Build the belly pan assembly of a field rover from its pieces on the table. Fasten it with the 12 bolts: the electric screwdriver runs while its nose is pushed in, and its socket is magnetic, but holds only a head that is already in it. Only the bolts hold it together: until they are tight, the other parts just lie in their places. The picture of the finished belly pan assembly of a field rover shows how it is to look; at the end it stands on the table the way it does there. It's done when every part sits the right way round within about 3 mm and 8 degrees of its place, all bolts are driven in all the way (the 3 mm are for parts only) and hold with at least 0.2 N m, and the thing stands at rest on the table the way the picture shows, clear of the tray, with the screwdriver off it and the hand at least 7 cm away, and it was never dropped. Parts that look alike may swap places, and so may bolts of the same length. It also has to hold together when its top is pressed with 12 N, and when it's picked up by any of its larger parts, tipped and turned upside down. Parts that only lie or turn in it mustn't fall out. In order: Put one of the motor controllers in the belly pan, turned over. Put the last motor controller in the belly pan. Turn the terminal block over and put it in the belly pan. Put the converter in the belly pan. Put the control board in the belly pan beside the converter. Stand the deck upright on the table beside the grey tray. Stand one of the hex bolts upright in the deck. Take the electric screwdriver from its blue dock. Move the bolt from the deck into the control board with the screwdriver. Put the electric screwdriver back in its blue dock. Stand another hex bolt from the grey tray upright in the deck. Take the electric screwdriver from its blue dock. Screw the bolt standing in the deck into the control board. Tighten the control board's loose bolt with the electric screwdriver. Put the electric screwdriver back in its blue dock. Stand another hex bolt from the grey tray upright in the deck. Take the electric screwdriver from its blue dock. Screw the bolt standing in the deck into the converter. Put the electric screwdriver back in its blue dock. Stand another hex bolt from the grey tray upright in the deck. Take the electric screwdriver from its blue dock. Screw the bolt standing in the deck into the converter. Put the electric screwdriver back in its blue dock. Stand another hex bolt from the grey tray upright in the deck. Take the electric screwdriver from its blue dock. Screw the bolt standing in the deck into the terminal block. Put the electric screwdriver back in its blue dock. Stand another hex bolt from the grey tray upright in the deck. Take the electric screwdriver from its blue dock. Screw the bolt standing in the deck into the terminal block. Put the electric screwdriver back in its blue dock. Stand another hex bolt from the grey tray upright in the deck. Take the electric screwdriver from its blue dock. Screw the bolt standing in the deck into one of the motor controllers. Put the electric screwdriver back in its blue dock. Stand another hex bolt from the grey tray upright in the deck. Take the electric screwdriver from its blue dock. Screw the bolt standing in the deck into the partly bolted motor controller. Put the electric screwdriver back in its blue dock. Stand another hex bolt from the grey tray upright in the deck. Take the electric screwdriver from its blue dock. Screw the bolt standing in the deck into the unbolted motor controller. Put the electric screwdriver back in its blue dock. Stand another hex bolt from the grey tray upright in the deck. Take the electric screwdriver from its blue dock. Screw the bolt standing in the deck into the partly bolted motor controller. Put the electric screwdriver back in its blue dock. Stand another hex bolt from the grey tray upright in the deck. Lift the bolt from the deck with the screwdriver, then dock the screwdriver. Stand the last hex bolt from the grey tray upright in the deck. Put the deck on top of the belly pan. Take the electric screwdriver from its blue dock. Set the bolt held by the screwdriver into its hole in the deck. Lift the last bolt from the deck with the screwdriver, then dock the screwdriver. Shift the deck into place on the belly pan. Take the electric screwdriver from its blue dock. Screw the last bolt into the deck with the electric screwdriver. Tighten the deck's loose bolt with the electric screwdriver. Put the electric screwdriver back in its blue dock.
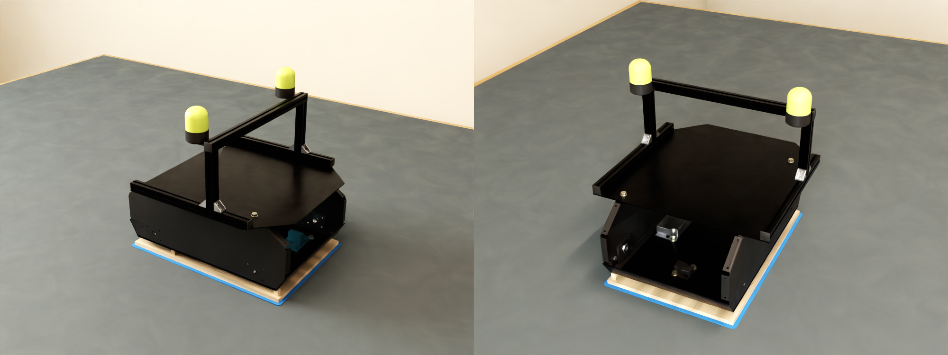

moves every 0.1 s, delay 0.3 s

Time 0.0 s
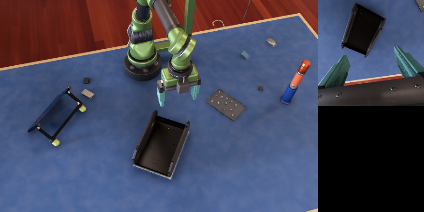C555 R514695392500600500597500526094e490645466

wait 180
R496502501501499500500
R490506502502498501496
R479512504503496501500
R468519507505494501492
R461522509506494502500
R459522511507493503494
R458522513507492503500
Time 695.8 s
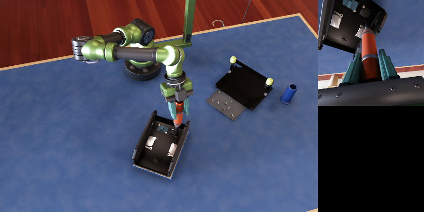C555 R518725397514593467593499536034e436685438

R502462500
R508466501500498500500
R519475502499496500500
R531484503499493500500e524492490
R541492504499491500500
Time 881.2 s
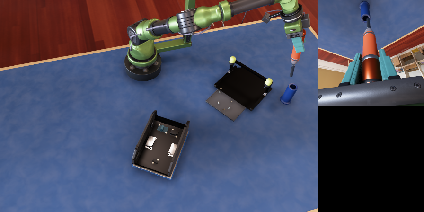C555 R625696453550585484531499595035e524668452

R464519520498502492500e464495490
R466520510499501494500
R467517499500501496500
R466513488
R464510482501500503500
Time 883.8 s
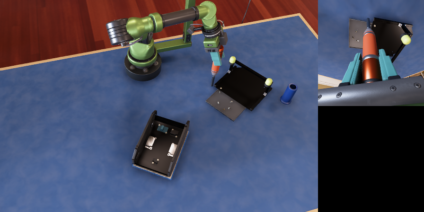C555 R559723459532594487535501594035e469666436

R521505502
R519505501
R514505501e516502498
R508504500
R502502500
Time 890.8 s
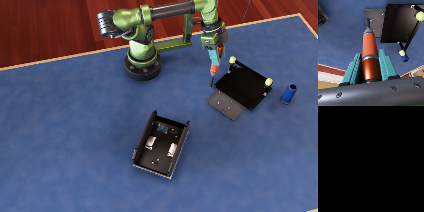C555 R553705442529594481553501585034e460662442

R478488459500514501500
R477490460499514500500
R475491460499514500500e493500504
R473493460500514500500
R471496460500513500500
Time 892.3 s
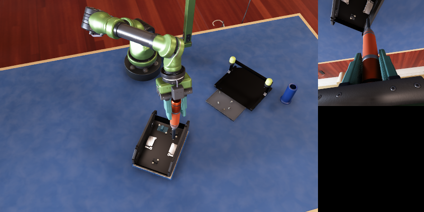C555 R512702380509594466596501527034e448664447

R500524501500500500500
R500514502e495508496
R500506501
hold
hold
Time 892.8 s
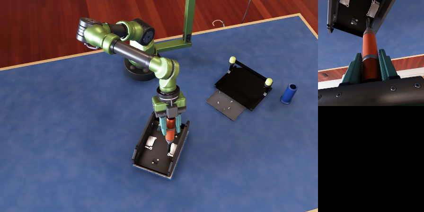C555 R509720377508594466597501524034e443671443

hold
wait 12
R500501500
R500505500
R499507500
R499506500
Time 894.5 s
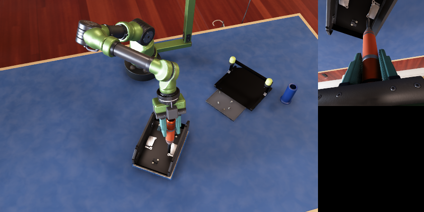C555 R509721377508594466597501524034e442673443

R499504500
R500503500
R500502500
R500502500
hold
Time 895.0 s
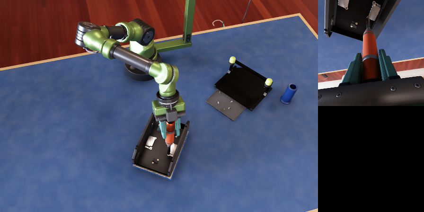C555 R509725377508594466597501524034e441674442

R500502500
hold
hold
R500502501
hold
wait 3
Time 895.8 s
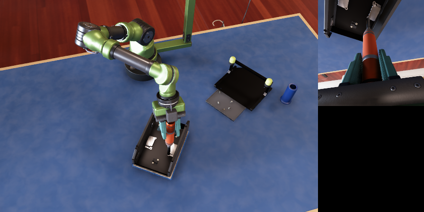C555 R509725377508594465597501524034e441674442

hold
hold
hold
R499501500
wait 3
R500502500
R501502500
hold
R501501501
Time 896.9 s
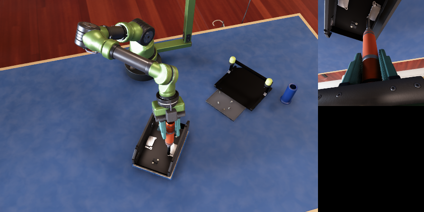C555 R509725377508594466597501524034e441674442

hold
R500502502
hold
R499502501
hold
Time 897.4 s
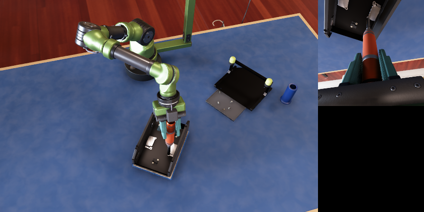C555 R509725377507594465597501524034e441674442

R499502500
hold
R500502500
hold
R500503500
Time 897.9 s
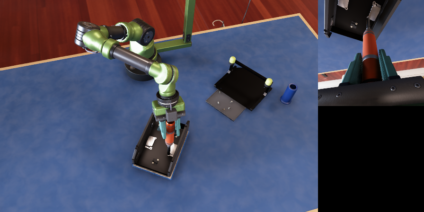C555 R509725378508593465597501524034e441674442

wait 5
R500502501
hold
R500501502
R499501501
hold
R499502499
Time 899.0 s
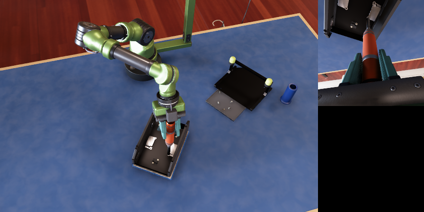C555 R509725378508593465597501524034e441674442

R500501499
R501501499
R502502500
R502502501
R502502502
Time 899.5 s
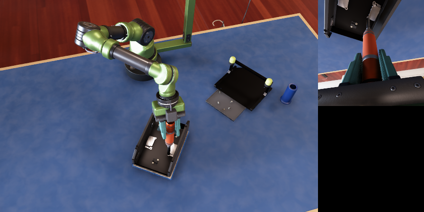C555 R509725377508594466597501524034e441674442

R501502502
R500502503
R499502502
R498501501
hold
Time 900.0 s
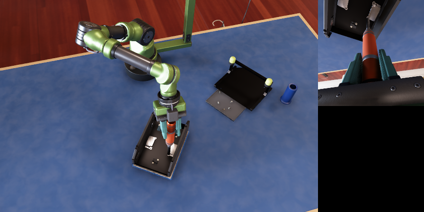C555 R510725378507593465597502524034e442674442

R499502499
hold
R501499499
hold
hold
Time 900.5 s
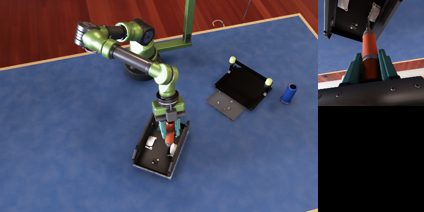C555 R509726378508594466597501524034e441674442

hold
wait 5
R500500501
hold
R499500500
hold
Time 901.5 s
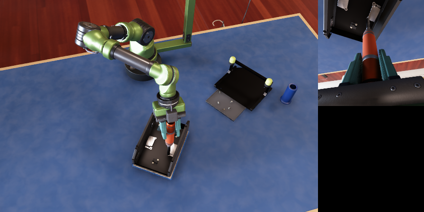C555 R509726378508594466597501524034e441674442

R499500499
hold
R500500499
hold
R500500500
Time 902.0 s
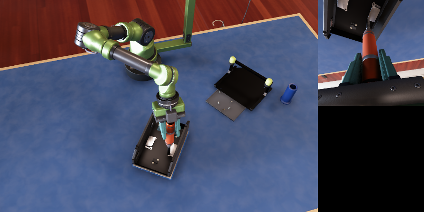C555 R509726378508594466597500524034e441675442

R500501501
hold
hold
hold
hold
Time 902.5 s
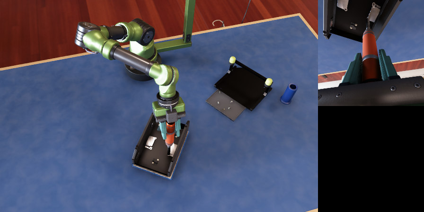C555 R509726378508594466597501524034e441674442

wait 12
R500503500
R499505500
R499505500
hold
R499504499
hold
hold
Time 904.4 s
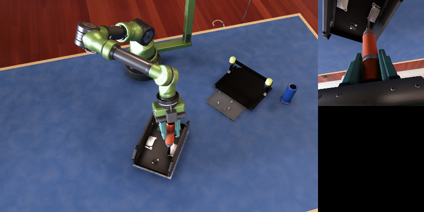C555 R509727378508594466597500524034e441675442

R500504499
Re500504496
R501504500
hold
R500504500
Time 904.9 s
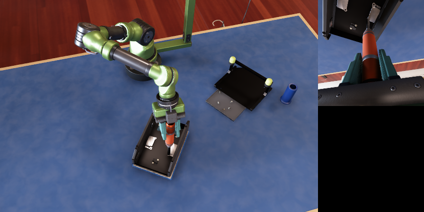C555 R509727378508594466597500524034e441675442

hold
R499504500
hold
hold
hold
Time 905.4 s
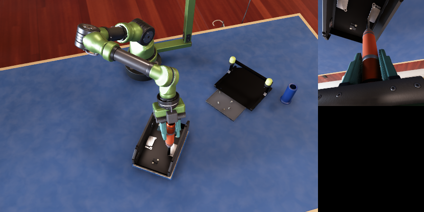C555 R509728378508594466597501524034e441676441

hold
hold
hold
hold
hold
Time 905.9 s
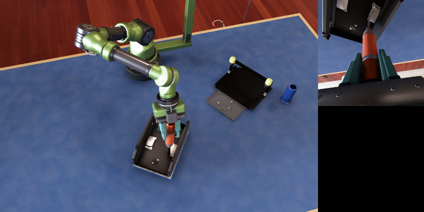C555 R509728378508594466597501524034e441676441

hold
hold
hold
hold
hold
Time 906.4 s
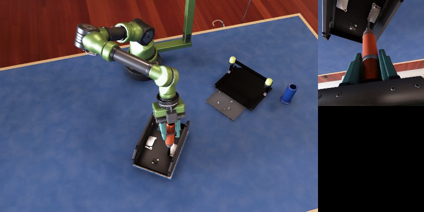C555 R509728378508594466597501524034e441676441

hold
hold
hold
hold
hold
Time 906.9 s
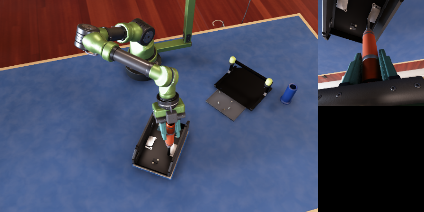C555 R509728378508594466597501524034e441676441

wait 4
R499499500
R499495500
R499494500
R500492500
R500493500
hold
hold
hold
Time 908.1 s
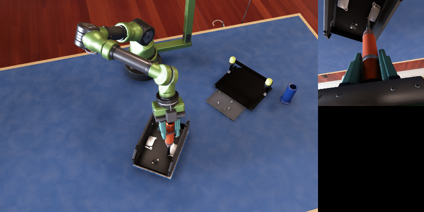C555 R509726378508594466597501524034e441675442

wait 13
R500496500
R500491500
R500482500
R500472499
R500465499e508488505
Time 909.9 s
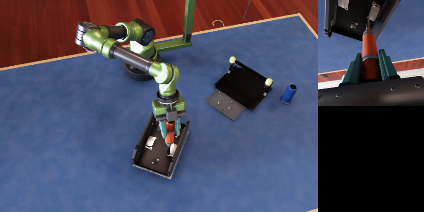C555 R509725378508594466597501524034e441674442

R502463500
R508467502500498500500
R518474504499496500500
R530484506499494500500
R540493509499491500500e521499489
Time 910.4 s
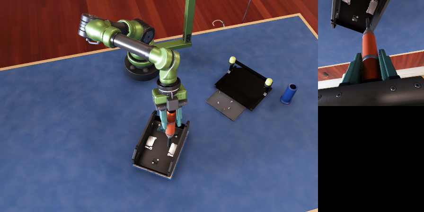C555 R510708378508594466597501524034e445668445

R546498511499489499500
R547500511499489499500
R547500512499490499500
R547500514499490500500e527502488
R547499515499489500500
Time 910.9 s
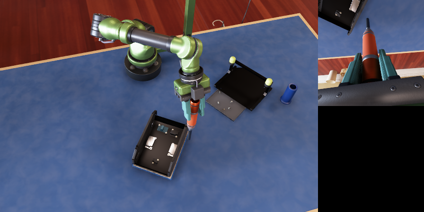C555 R530702382514593467592501539034e455665442

R546498515499489499500
R545498517499490499500
R545499519499490499500e530504494
R545499520499490499500
R544499521500490499500
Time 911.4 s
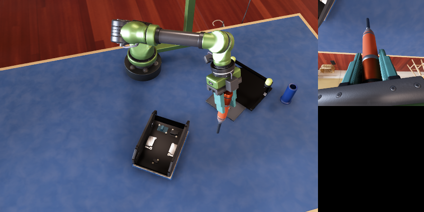C555 R556702390521593469582501557034e471665436

R543499522500490499500
R543500523499490499500e532506499
R543500524499490499500
R542500525500491499500
R541500527500491499500
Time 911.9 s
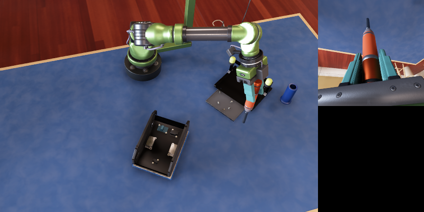C555 R580702402527592472570501571034e489667435

R540500528499490499500e531507507
R539500529499490499500
R538500530499491499500
R538499531500491499500
R536499532500490499500
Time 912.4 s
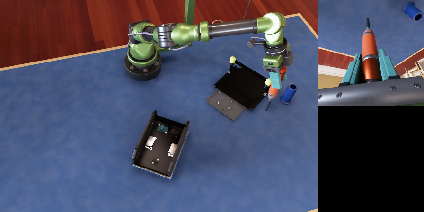C555 R603703416533592477556501583034e508670437

R534499534500490498500
R534499535500491498500e530510520
R532500534499491499500
R528502532499492499500
R522508524500494499500
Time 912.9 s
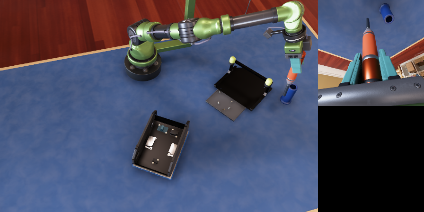C555 R623703434538591483540500592034e525673447

R515515515500496500500
R509521506
R505524501501499501500
R503524498501500503500
R505522499501500504500
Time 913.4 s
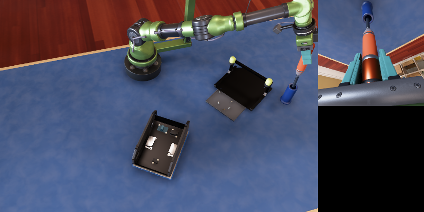C555 R636708447540591487529500596034e538679457

R505520499501500505500
R505518499501500504500
R504515499
R502513498
R500511498
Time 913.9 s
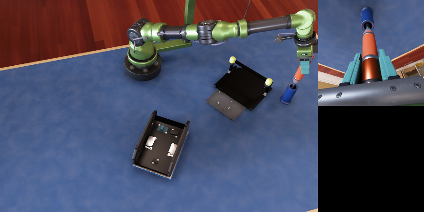C555 R638721446534593489529500596034e543685458

R499509500e499506493
R499507500
R499505500
R500503500500500500500
hold
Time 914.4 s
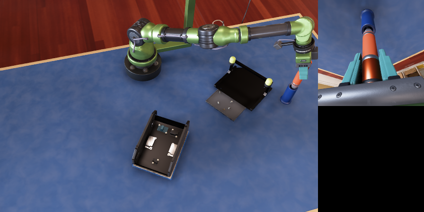C555 R639728446534594490529500596034e544689457

hold
hold
hold
R500500499500500500518
hold
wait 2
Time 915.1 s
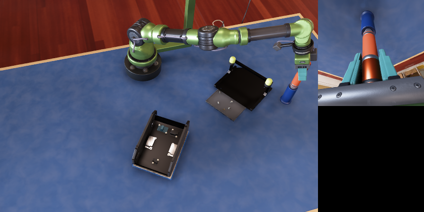C555 R639729446533594490529500596034e544690456

hold
hold
R500498500
R501491500
R500483501
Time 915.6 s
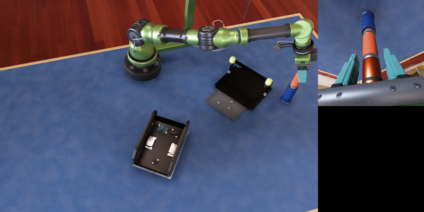C555 R639729446533594490529500596052e544690456

R495474503
R490469504
R488470504
R489476502
R494487501
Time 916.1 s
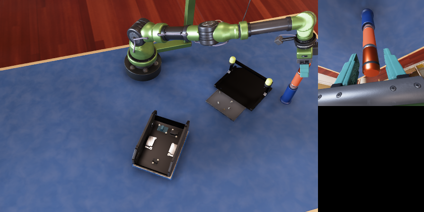C555 R637720447533594490529500596052e544687459

hold
hold
hold
hold
hold
hold
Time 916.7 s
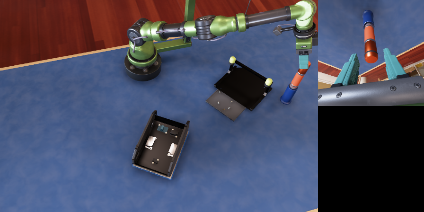C555 R634712448533594490529500596052e541681459

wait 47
R497502499500499500503
R492507499500497501500
R485514498501494503496
R476521496501491504500e478502469
R469527495501489505491
R465530493501488506500
R463532492501487507497
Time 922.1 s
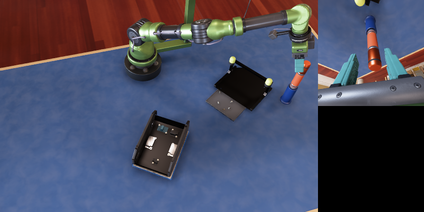C555 R629716447531595493522500597055e537680454

R462532491501486507500e473508474
R462531491501486507497
R463531491500487506500
R463531491499487507500
R462531492499487507500e477508485
